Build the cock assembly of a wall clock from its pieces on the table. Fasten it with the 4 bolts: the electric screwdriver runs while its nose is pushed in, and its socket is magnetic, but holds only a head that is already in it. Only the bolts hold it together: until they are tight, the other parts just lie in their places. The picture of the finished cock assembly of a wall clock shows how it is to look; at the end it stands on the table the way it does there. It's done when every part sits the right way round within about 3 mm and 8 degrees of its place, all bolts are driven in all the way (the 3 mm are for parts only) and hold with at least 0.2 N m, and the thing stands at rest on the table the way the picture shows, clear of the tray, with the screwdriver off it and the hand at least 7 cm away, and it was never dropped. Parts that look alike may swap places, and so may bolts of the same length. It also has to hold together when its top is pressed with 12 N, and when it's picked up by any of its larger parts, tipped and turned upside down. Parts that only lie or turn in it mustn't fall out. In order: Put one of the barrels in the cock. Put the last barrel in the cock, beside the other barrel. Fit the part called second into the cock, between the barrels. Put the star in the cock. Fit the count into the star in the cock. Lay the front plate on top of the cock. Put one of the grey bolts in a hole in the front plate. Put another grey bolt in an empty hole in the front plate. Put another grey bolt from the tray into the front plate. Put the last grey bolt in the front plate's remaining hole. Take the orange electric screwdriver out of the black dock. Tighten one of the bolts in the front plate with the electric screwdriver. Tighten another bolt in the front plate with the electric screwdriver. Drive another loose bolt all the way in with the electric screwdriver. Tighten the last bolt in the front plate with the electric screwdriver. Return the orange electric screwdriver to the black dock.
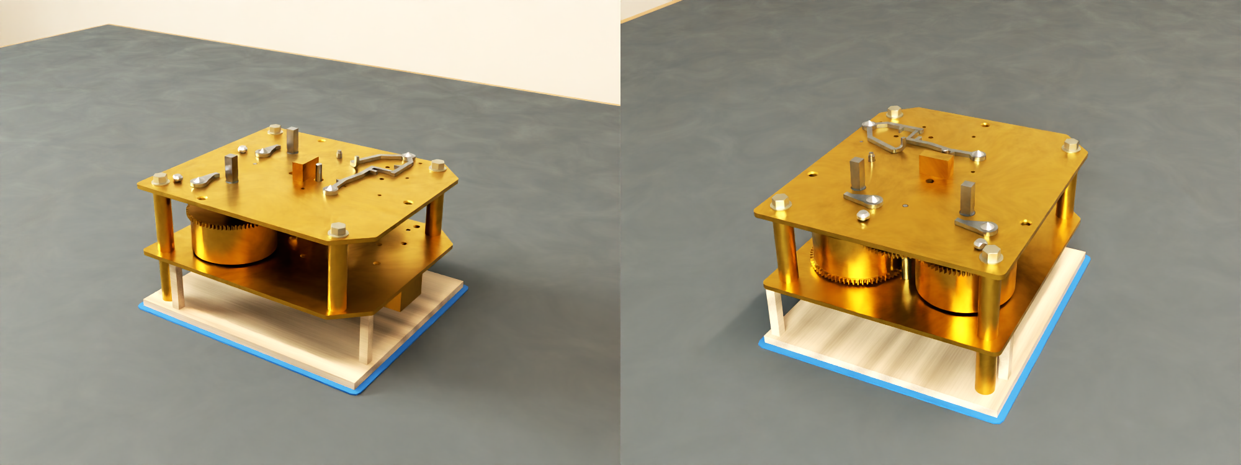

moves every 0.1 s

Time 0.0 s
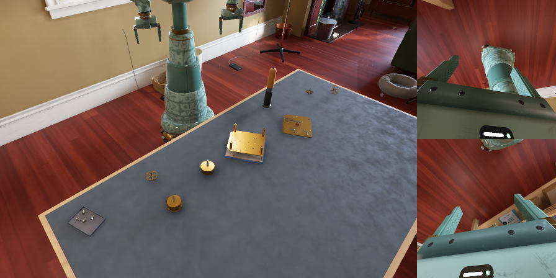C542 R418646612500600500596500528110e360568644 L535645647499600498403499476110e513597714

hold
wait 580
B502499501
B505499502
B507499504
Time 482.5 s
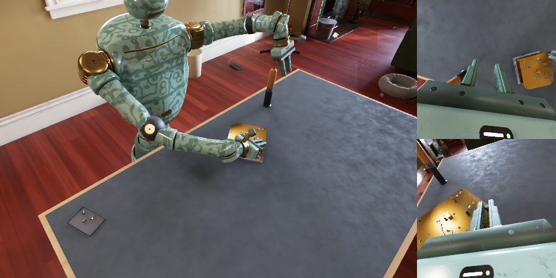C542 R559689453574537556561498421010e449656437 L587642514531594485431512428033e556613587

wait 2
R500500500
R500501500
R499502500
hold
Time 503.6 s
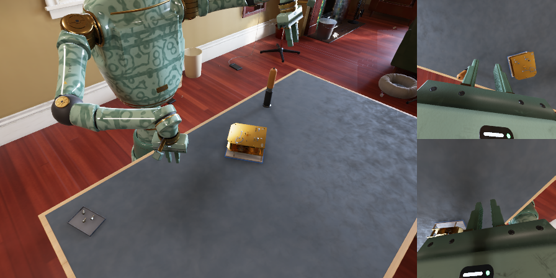C542 R471674410500599515400499509017e398614409 L587608514531594485431511428033e553581585

hold
hold
R500498499
hold
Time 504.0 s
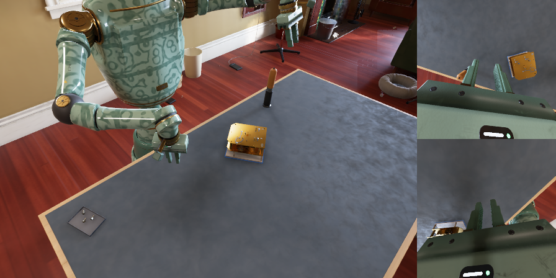C542 R471674410500599515400499509017e397614410 L587609514531594485431512428033e553582585

hold
hold
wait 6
R499499500
R491502497
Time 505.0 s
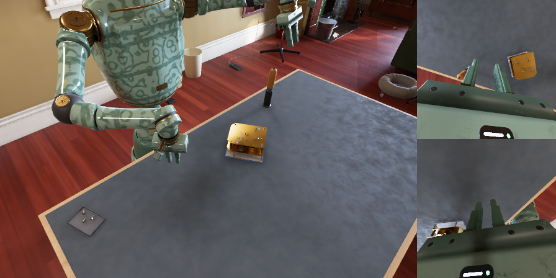C542 R471674410501599515400499509017e397614410 L587608514531594485431511428033e553582585

R480505492
R468507486
R459508482
R455510481
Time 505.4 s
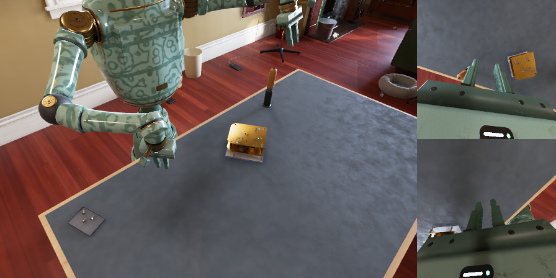C542 R459677405501599515400499509017e386614409 L587608514531594485431511428033e553582585

R454511480
R455514479
R455517479
R456518478
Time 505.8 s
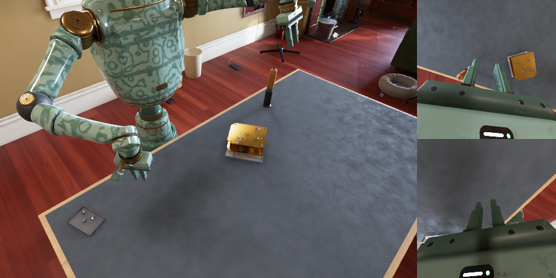C542 R440683397501599515400500509017e370613411 L587608514531594485431511428033e553582585

R456518477
R457518478
R456519480
R455520480
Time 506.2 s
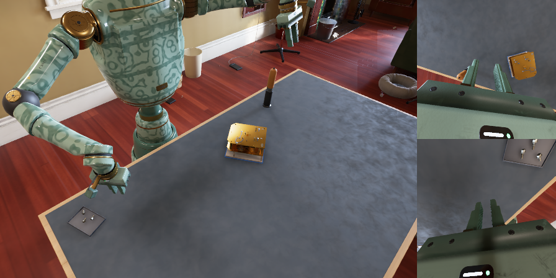C542 R421691387501599516400500509017e360612414 L587608514531594485431511428033e553582585

R454521480
R455522481
R456522482 L500500500
R459521483499500500500
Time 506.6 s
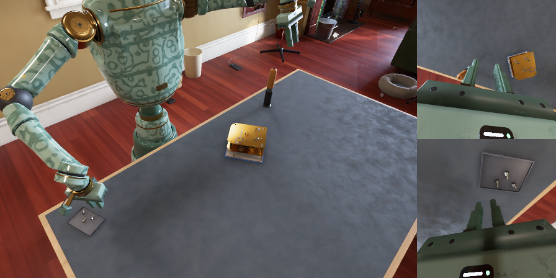C542 R402700379501599516400500509017e354612417 L587608514531594485431511428033e553582585

R462520484
R470516487
R481511491
R491506495
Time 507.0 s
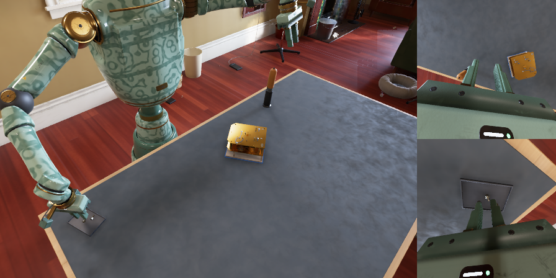C542 R389708374501599515400500509017e353614418 L587608514531594485431511428033e553582585

hold
hold
hold
hold
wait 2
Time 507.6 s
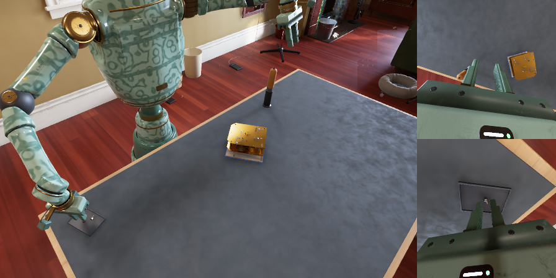C542 R389708373501599515400500509017e354614418 L587609514531594485431511428033e553582585

hold
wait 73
R499500500500499500497
R499503500
R500505500500498500500
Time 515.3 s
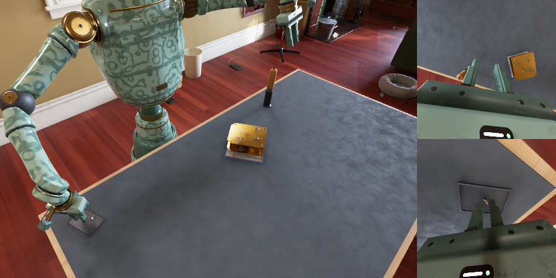C542 R388709373501599515400500508014e354615418 L587609514531594485431511428033e553582585

R500506499500498500500
R500505499500498500500
R500505500500497500500
R500505499
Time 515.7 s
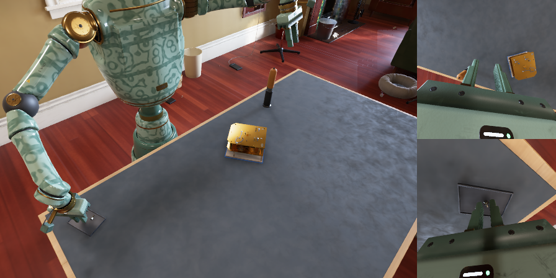C542 R388711373501599515400500504014e356616418 L587609514531594485431511428033e553582585

R500505499
R500505498
R500505499500499500500
R500504499
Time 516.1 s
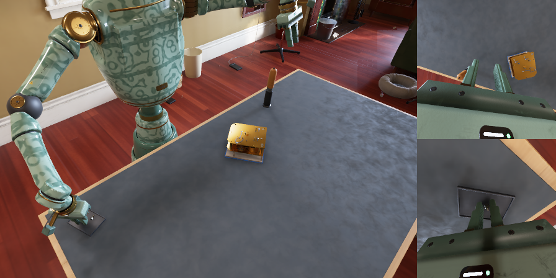C542 R389714373500599516400500503014e358618418 L587609514531594485431511428033e553582585

R500504500
R500504500
hold
hold
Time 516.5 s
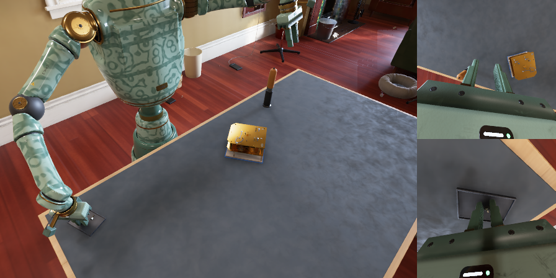C542 R389715372500599515400500503014e359620418 L587609514531594485431511428033e553582585

R500500500499500500485
hold
hold
hold
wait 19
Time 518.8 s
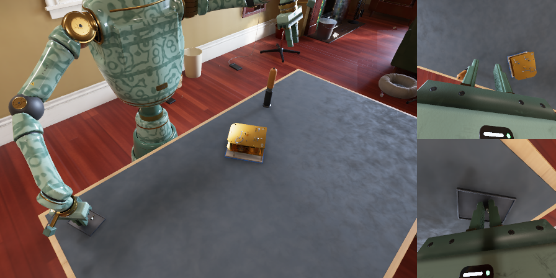C542 R389715372500599515400500503010e359619418 L587609514531594485431511428033e553582585

R500494501
R500483501
R505477503500499499500
R514479508500496496500
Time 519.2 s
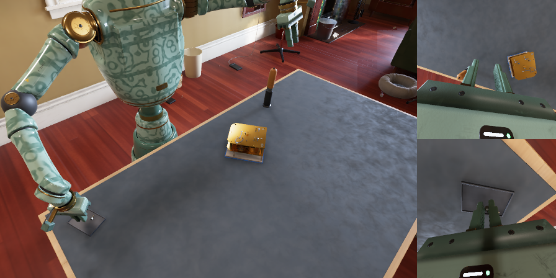C542 R390708373501599514400501502010e355616418 L587608514531594485431512428033e553582585

R526483515499493493500
R538485523497490490500
R545486528496487488500
R547486530496487487500e494493501
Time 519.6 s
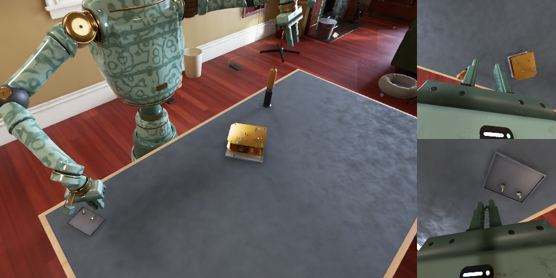C542 R407702383513599510402515486010e350612419 L587609514531594485431511428033e553582585

R546486530496487487500
R546486529495487487500
R546487529494487487500
R546488528494487487500
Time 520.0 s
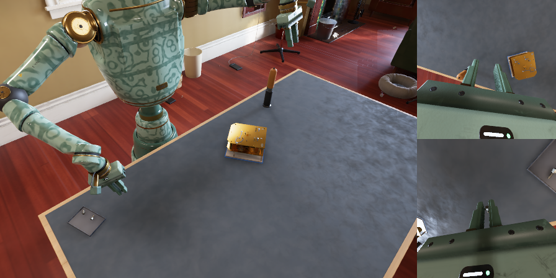C542 R427696395530595506411530466010e349611419 L587609514531594485431512428033e553582585

R546489528493487487500
R547490529492487487500
R547490530491488487500
R545489529491488488500
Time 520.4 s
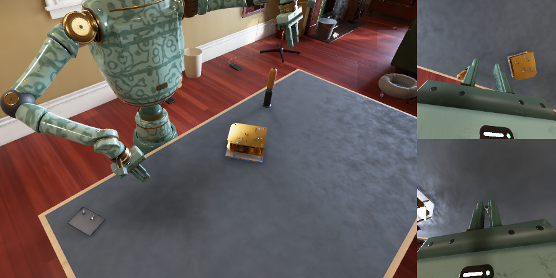C542 R447692408545589502425539446010e353617420 L587609514531594485431512428033e553582585

R544487528491488488500
R543486528490489488500
R544486529489490488500
R545487528488490489500
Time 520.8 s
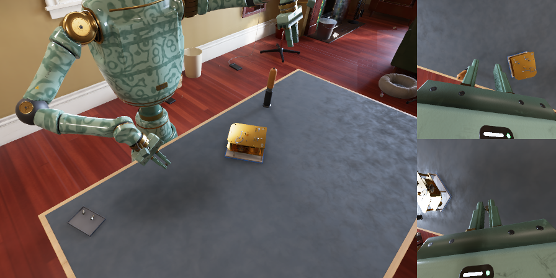C542 R466686420560580497443541429010e359625422 L587608514531594485431512428033e553581585

R546489528488490489500
R546490528488490489500
R546491529487491489500
R547491529487491489500e531528520
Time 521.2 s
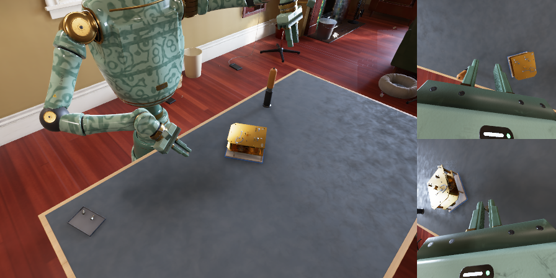C542 R486682432572569493460533415010e371636427 L587608514531594485431512428033e553581585

R547491529486492489500
R546491529486493490500
R546492529485493490500
R545492529485493490500
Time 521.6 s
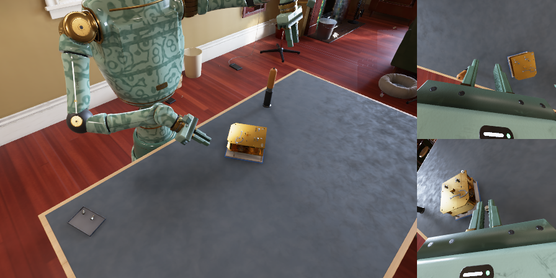C542 R506678444582556489474519405010e386646436 L587609514531594485431512428033e553581585

R544493529485494490500
R543495529485494490500e534514530
R538498526486495491500
R530502521489497493500
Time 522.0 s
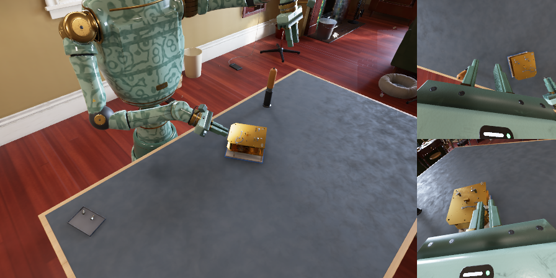C542 R523676455590541485483502401010e400651447 L587609514531594485431512428033e553581585

R520508515492498496500
R510516508496498498500
R504520502
R502519500500500500500
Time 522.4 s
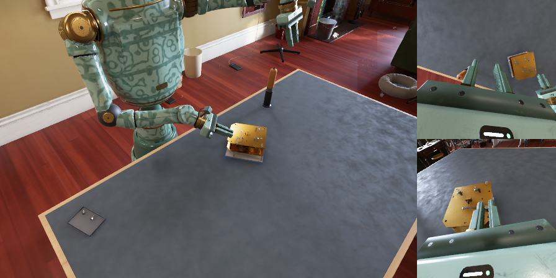C542 R528683458591538485485497401010e406653453 L587609514531594485431512428033e553581585

R501514500
hold
hold
hold
hold
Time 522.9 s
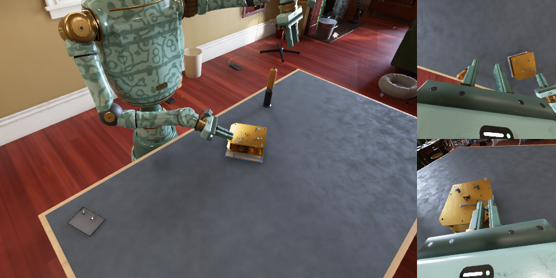C542 R528685458591538485485497401010e406654455 L587609514531594485431511428033e553581585

hold
hold
hold
hold
hold
R500500500
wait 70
R500501501499500499500
R501503503499500498500
R501504504499500498500
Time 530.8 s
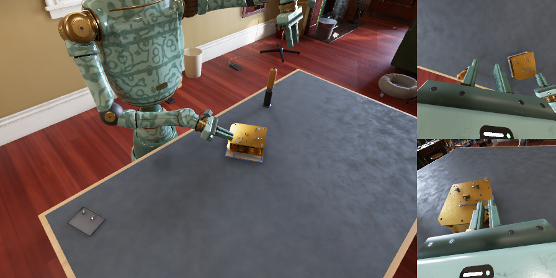C542 R528686459592537484485496401010e406654457 L587609514531594485431511428033e553581585

R500503503
R500503501
R500502501
hold
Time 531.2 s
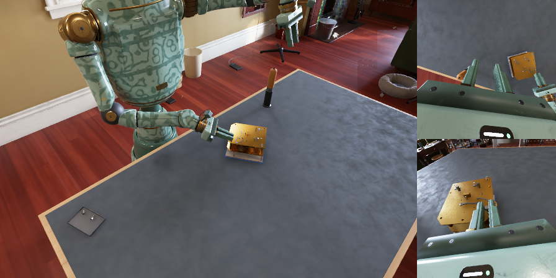C542 R529687460592536484485496401010e407655459 L587609514531594485431511428033e553581585

R500500501
R500500500
hold
R500501499
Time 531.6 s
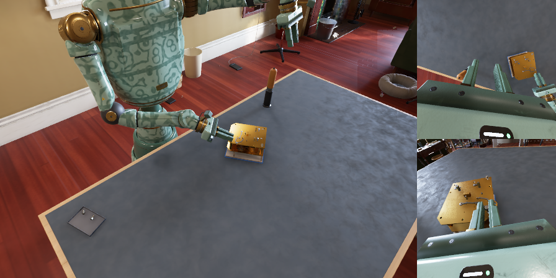C542 R529688460592536484485496401010e407655459 L587609514531594485431511428033e553581585

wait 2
R499501500
R499502500
R499503500
R499504500
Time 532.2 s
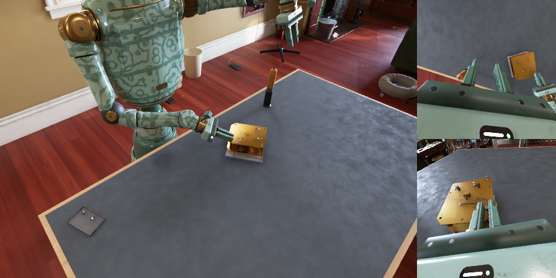C542 R529688460592535484485496401010e407655459 L587608514531594485431511428033e553581585

R499500500
hold
hold
hold
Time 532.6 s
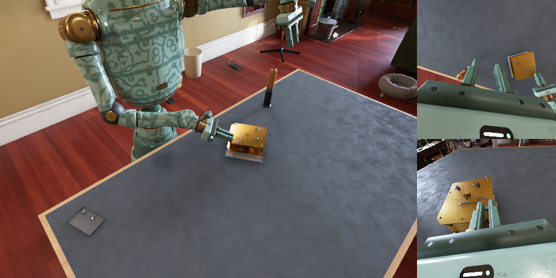C542 R529688460592536484485496401010e406655459 L587609514531594485431511428033e553581585

hold
hold
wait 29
R500499500
R500497500500500499500
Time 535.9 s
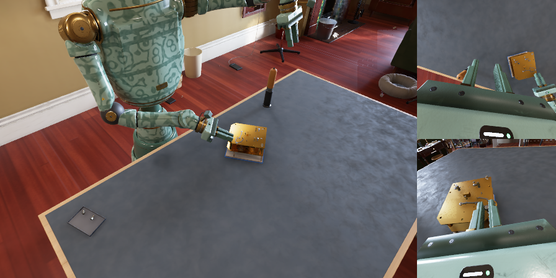C542 R529688460592536484485496401010e406655459 L587609514531594485431511428033e553581585

R499497500
R498498500
hold
hold
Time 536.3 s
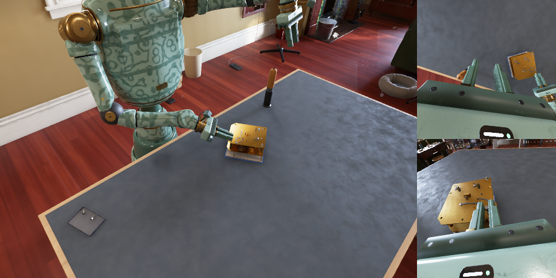C542 R528687459592535484485496401010e406655459 L587609514531594485431511428033e553581585

R500501501
hold
R500501501
hold
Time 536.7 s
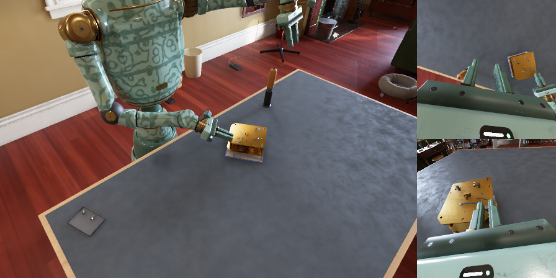C542 R528688460592535484485496401010e406655459 L587609514531594485431511428033e553581585

hold
R499500499
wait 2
R500500500
R500501500
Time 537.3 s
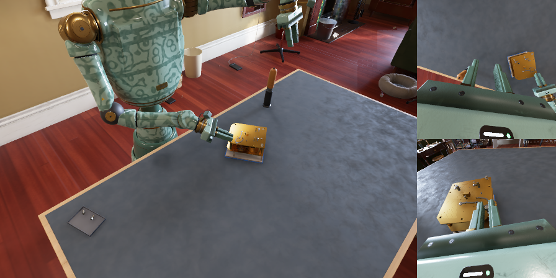C542 R528688459592535484485496401010e406655459 L587609514531594485431511428033e553581585

hold
R499502500
R499503500
R499505500
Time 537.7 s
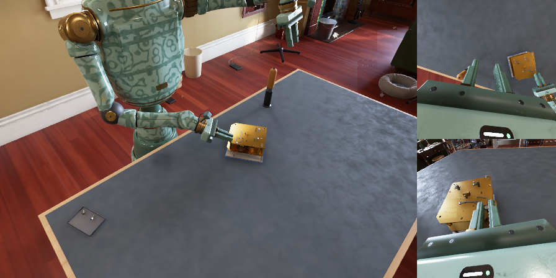C542 R528689459592535484485496401010e406655460 L587609514531594485431511428033e553581585

R500504500
hold
hold
hold
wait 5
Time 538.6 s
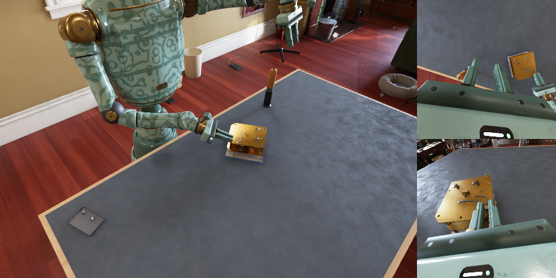C542 R528689459592535484484496401010e406655460 L587609514531594485431511428033e553581585

hold
hold
hold
hold
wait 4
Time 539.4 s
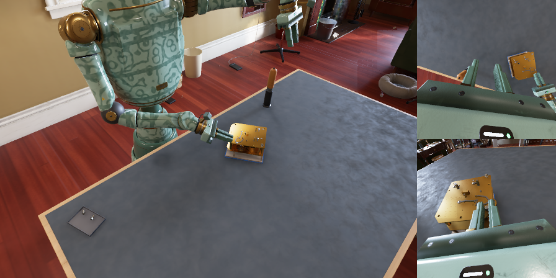C542 R528689459592535484484496401010e406655460 L587609514531594485431511428033e553581585

hold
hold
hold
hold
hold
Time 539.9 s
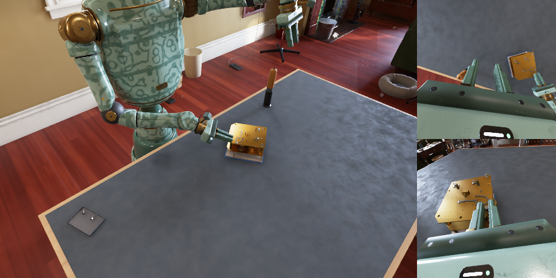C542 R528689459592535484484496401010e406655460 L587609514531594485431511428033e553581585

hold
hold
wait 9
R499499500500500500514
R499499500500500500507
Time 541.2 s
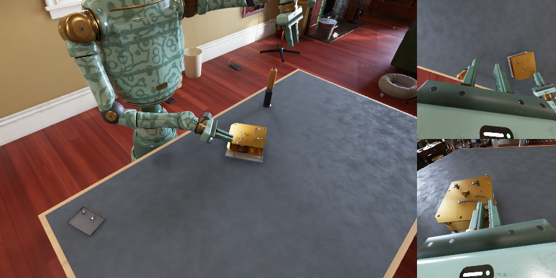C542 R528689459592535484484496401015e406655460 L587609514531594485431511428033e553581585

hold
hold
hold
hold
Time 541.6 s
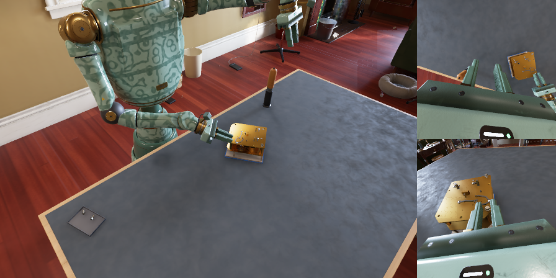C542 R528689459592535484484496401017e406655460 L587609514531594485431511428033e553581585

hold
hold
hold
hold
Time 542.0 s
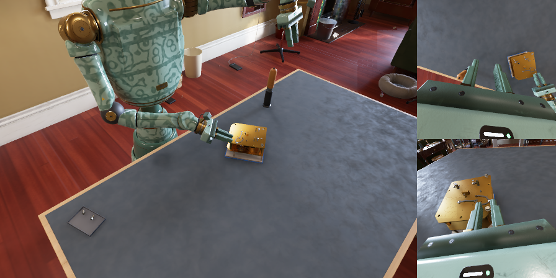C542 R528689459592535484484496401017e406655460 L587609514531594485431511428033e553581585

hold
R500500500
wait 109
R500498500
R498489501
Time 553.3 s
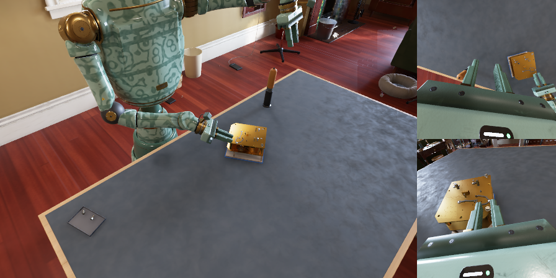C542 R528689459592535484484496401017e406655460 L587609514531594485431511428033e553581585

R496479501
R494475499501500500500
R492476496503501501500
R484486490507502503500
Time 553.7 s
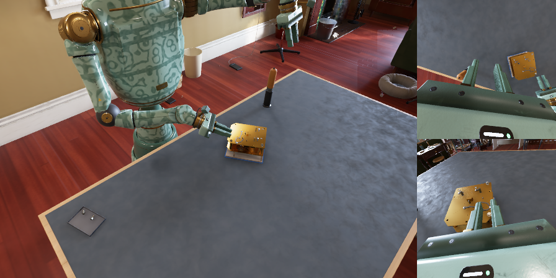C542 R526680459592536484484498401017e403654454 L587609514531594485431511428033e553581585

R475495483511503505500
R468501478514504507500
R465504476515505508500
R462506475516506509500e470490479
